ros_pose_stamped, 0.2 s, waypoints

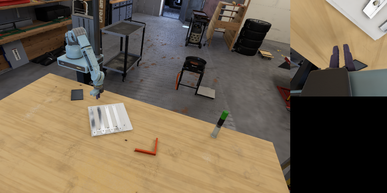R 414 474 811, 0 0 -100, 99 -12 0, 12. Base. Camera 1415 1101 1691, -79 -19 -58, -32 94 12
pose: {position: {x: 0.4142, y: 0.4735, z: 0.8106}, orientation: {x: -0.747, y: -0.665, z: 0.002, w: 0.001}}
gripper: {position: 0.0116}
base: {forward: 0.0000, left: 0.0000, turn_left: 0.000}

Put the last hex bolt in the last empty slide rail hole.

pose: {position: {x: 0.4143, y: 0.4728, z: 0.8110}, orientation: {x: -0.747, y: -0.664, z: 0.002, w: 0.001}}
base: {forward: 0.0001, left: -0.0199, turn_left: 0.000}
